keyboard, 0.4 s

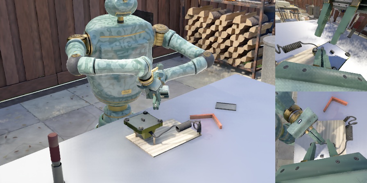R 70 660 1444, 30 87 39, 77 3 -64, 36. L 76 715 1458, -11 36 -92, -99 7 15, 4. Base. Camera 1623, -1 40 92, 100 2 0

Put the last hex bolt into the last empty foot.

R> d1 f6 q1 z5 L> a1 x4
